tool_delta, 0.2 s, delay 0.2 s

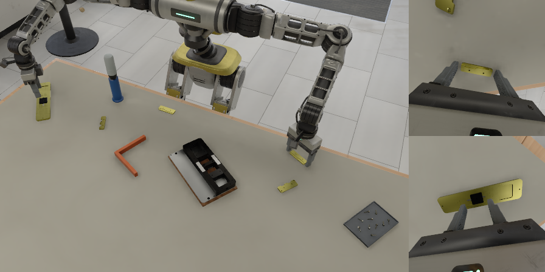R -677 973 1152, -1 100 0, -26 0 96, 48. L 341 1024 849, 0 100 1, -61 0 79, 82. Base. Camera 1799, 0 74 68, 100 0 0

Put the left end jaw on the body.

R500500500 L500500503 B500500500
